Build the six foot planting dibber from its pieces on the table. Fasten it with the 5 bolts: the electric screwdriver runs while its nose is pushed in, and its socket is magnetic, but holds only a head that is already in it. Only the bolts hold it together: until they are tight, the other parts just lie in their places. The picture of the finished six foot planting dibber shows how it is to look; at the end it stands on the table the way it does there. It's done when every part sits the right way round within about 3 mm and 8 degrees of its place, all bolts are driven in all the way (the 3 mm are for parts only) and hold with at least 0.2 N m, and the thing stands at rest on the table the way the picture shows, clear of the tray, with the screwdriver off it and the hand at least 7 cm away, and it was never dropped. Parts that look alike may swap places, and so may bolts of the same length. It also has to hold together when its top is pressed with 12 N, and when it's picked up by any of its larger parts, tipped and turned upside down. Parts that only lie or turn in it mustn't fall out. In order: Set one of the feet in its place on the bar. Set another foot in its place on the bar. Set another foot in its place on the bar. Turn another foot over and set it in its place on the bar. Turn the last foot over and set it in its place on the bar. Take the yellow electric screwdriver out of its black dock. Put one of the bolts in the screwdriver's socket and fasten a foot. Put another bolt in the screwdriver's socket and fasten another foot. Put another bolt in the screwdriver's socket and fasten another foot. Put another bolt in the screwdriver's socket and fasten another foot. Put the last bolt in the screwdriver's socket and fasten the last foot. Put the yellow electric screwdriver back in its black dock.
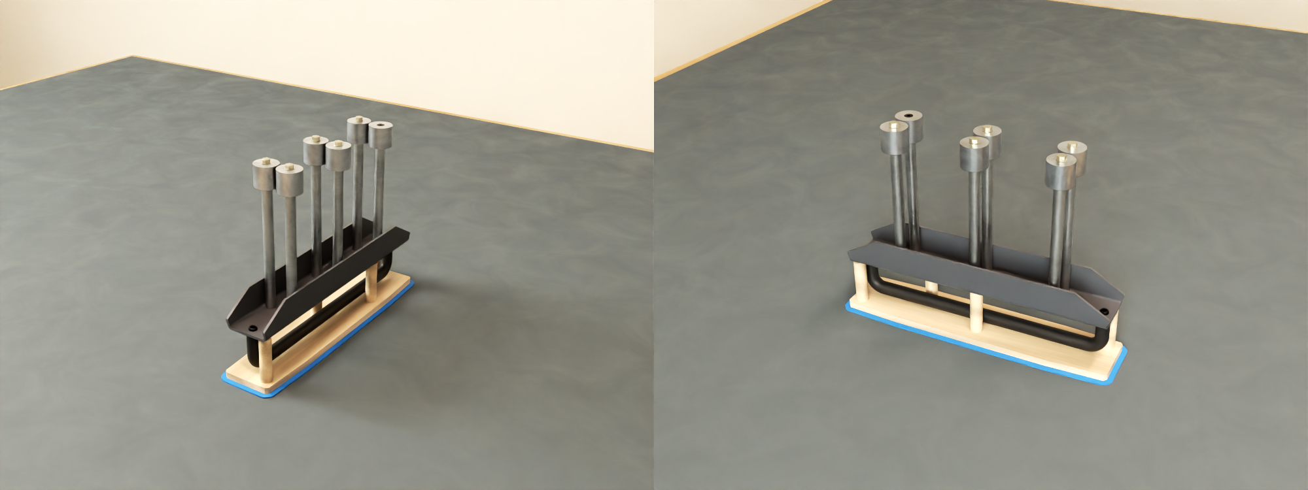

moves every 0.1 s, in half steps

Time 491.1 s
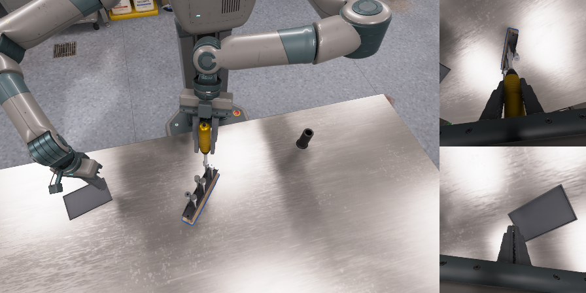C560 R407716330520598501402519511002e349627399 L493666337496591460599500490033e579592375

R576422506480426442500 L489458497
R574426503474428441500 L470454492
R571432502469432439500 L446450479
R566436501462436439500 L423448469
R564438499456438438500 L413450463
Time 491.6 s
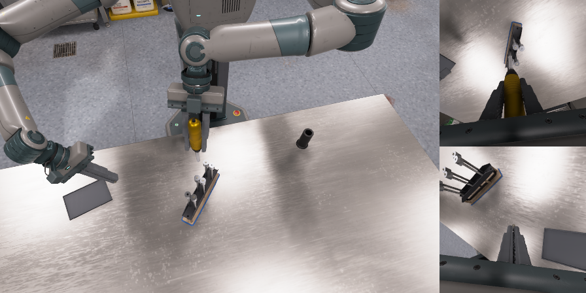C560 R422701331557582504427553457002e347625403 L485657333496591459600499490033e571587375

R566440501450442439500 L414456465
R573442501446448439500 L422470467
R580446502443452439500 L434482471
R589452501438458439500 L445490477
R598460500436462438500 L460492484
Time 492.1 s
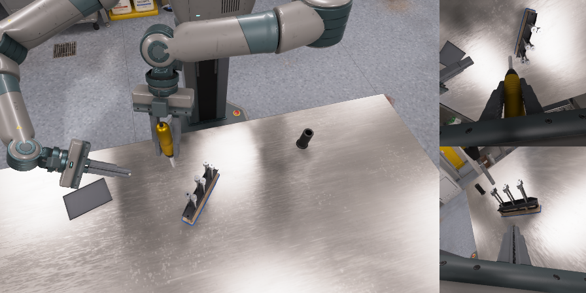C560 R437689330586551506476549416002e349633403 L469652326497591459600499490033e554585374

R607470500434468439500 L477494493
R612482501435476441500
R609492500442484449500 L499496503
R598498500452490459500
R579498500464494470500
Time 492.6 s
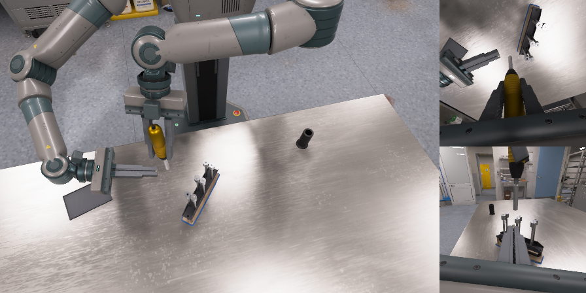C560 R459686330598517507505511401002e360656402 L466652325496591459600500490033e551585374

R557498501474496480500
R534496503
hold
hold
hold
hold
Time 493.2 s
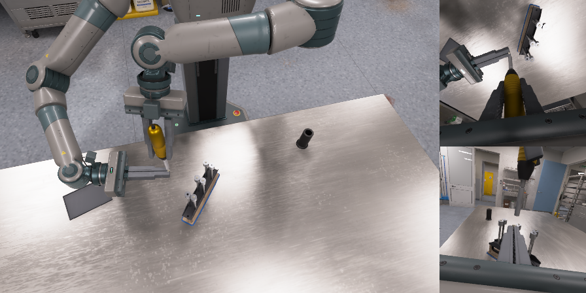C560 R467686329599509507507500400002e366663401 L466652325496591459599500490033e551585374

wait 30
L500498504
L500502504
L500508507
L500510507
L501510509
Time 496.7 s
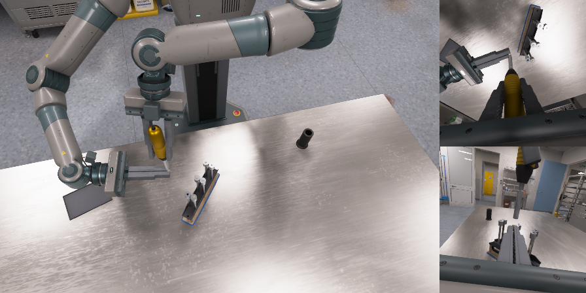C560 R467686329599509507507500400002e366663401 L465654325496591459600500490033e551586374

L501508506
L500508504
L502506503
L502506503
L502504503
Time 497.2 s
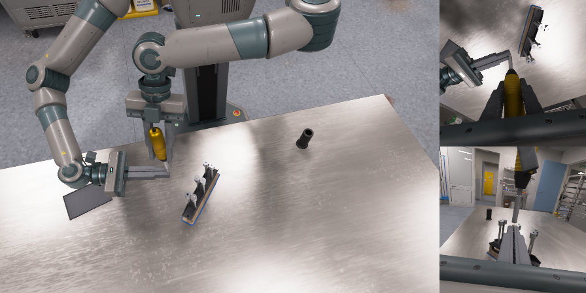C560 R467686329599509507507500400002e366663401 L465656326496591459599500490033e550587374

R502496503 L502504503
L499502503
L499502503
L500502504
hold
